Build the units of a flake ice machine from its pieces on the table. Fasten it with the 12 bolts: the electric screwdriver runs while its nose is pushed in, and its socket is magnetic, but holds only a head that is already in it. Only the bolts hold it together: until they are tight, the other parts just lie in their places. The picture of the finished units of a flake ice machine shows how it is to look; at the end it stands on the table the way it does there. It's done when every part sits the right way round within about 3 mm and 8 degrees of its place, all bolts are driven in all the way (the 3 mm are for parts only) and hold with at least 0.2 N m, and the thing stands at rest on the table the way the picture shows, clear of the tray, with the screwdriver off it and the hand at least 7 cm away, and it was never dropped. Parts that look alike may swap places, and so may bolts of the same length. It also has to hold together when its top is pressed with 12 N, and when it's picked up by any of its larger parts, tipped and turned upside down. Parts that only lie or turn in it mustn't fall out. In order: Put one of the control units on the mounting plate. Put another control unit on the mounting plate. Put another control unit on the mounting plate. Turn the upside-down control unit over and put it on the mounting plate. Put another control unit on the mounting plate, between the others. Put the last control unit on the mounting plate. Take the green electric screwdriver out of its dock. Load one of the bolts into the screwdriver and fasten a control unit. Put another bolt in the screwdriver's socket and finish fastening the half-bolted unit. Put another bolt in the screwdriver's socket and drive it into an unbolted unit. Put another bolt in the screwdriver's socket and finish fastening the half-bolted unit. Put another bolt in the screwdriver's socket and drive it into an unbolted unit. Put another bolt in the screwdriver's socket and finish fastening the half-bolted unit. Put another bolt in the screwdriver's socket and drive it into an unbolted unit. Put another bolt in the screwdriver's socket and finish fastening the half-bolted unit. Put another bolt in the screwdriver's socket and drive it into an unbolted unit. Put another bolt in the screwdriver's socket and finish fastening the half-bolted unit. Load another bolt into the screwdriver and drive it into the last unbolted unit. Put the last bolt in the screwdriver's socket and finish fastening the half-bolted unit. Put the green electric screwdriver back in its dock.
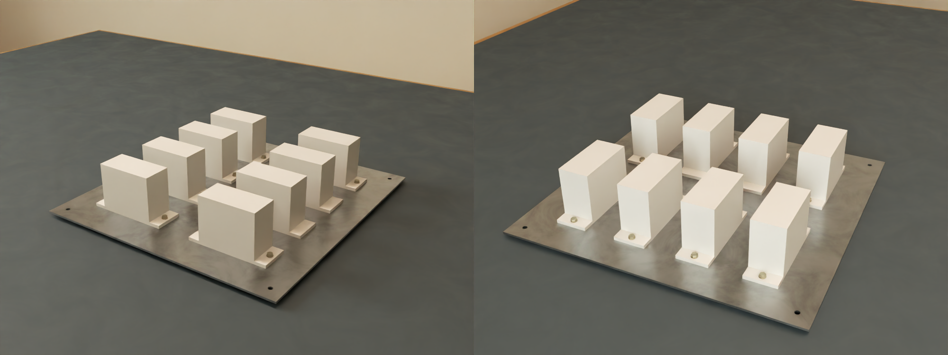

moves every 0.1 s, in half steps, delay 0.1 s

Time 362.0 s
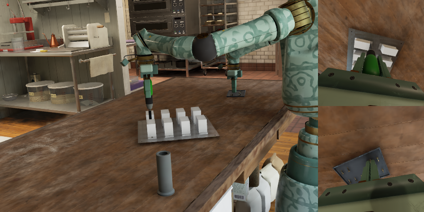C515 R598622758500600502544498590002e661540740 L482584601499600500494500600034e534535552

hold
hold
hold
hold
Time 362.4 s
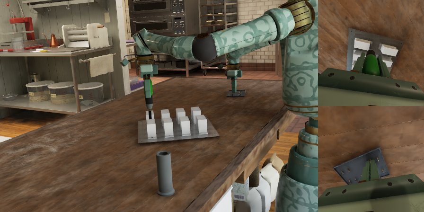C515 R598622758500600502544498590002e661540740 L482584601499600500494500600034e534535552

hold
hold
hold
hold
